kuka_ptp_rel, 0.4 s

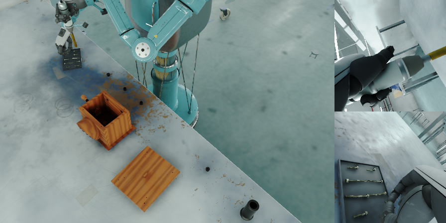R joints -2 39 -13 106 31 -49 8, 424 -304 21, 4 1 -100, 97 24 4, 0, tips 18 41 105, 19 54 107, 7 44 68. L joints 55 -2 -62 116 -18 -95 -20, 501 -34 382, 82 43 -38, -50 86 -9, 0, tips 64 -96 78, 21 -30 76, 5 -29 64. Torso joints 346. Base. Camera 800 882 1042, -40 -43 -80, -74 67 1

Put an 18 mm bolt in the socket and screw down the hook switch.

R: PTP_REL {A1 0.05, A2 0.95, A3 -0.07, A4 3.67, A5 -1.46, A6 -2.95, A7 0.51}
